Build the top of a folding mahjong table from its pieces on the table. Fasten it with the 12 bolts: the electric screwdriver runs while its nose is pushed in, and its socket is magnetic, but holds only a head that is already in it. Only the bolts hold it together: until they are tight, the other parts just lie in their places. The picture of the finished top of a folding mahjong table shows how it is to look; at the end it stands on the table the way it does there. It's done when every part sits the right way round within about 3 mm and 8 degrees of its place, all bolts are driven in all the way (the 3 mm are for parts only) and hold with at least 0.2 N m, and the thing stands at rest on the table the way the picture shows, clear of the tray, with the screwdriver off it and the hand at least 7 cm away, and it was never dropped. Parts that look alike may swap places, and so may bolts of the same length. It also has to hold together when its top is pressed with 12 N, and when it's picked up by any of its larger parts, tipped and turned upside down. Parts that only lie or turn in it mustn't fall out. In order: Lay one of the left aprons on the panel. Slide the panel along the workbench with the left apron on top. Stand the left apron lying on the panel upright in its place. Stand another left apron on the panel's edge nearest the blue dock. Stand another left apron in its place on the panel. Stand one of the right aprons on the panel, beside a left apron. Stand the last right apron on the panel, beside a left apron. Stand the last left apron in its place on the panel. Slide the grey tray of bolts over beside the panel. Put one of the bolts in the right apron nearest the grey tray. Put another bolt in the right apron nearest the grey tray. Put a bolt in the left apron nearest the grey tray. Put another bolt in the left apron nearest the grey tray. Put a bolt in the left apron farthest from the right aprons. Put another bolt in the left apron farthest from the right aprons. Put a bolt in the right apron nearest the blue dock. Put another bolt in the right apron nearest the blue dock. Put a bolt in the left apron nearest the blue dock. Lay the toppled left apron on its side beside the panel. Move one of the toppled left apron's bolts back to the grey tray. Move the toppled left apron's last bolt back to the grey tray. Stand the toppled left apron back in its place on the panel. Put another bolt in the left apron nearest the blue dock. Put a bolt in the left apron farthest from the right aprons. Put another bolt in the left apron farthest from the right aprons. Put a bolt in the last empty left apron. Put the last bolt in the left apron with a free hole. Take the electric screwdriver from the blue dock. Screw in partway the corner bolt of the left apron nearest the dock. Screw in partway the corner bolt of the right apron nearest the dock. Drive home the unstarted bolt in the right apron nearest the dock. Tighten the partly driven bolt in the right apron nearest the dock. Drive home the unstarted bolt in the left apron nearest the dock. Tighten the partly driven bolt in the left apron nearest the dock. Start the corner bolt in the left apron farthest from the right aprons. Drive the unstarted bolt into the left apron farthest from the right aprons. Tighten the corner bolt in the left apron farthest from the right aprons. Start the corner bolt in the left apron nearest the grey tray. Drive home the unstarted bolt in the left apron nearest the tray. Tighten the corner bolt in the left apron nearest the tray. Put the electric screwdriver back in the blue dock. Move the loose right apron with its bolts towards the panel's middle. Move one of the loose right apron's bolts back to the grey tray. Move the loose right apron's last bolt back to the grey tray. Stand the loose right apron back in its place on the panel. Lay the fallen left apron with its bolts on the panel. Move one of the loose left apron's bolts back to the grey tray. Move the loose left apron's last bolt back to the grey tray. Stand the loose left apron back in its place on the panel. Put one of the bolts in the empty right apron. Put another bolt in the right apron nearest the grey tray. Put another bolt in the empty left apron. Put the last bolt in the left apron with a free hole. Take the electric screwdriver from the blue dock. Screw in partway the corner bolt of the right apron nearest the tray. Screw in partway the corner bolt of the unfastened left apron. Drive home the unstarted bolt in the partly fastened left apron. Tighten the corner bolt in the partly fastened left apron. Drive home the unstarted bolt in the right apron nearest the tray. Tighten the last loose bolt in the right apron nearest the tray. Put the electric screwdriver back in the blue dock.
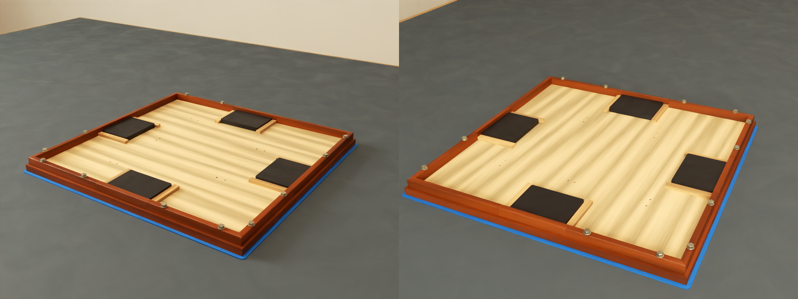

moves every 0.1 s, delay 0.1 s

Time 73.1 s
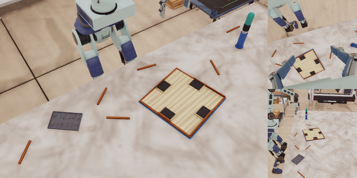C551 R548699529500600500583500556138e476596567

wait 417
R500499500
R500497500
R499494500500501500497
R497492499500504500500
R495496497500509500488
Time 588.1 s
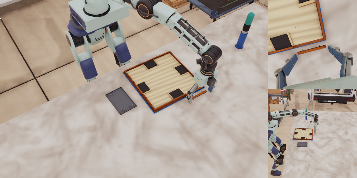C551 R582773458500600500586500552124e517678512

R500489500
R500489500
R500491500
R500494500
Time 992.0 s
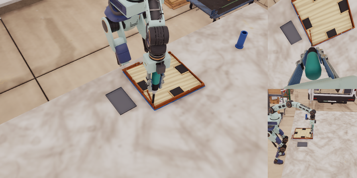C551 R522730438501600501593499537035e512648525

R500504500
R500504500
R500504500
R500504500
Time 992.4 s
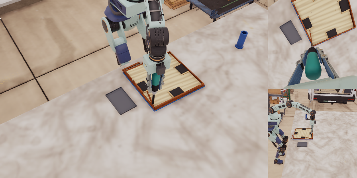C551 R522732438500600500593500537035e512648525

R500503500
R500503500
R500504500
R500504500
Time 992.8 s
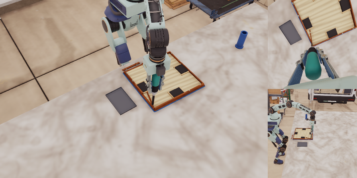C551 R522733438500600500593500537035e512648525

R500503500
R500502500
R500502499
hold
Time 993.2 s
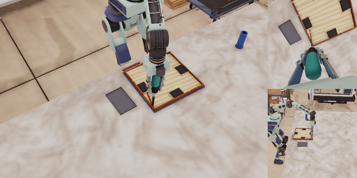C551 R522734438500600500593500537035e512649525

R499502500
R499502500
hold
hold
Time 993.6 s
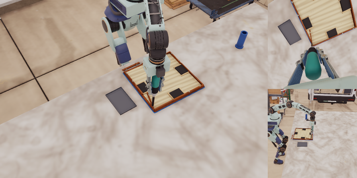C551 R522735438501600500593499537035e512649524

hold
hold
hold
hold
hold
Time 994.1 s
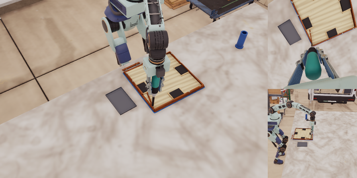C551 R522735438501600500593499537035e512649524

hold
hold
R500501500
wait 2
R500501500
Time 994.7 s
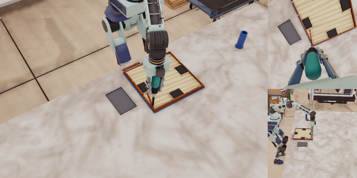C551 R522735438501600500593499537035e512649524

R500502500
hold
R500502500
hold
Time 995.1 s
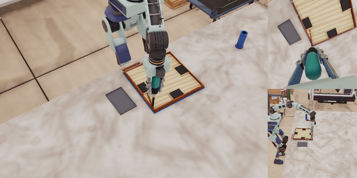C551 R522735438501600500593499537035e512649524

hold
R499501500
hold
hold
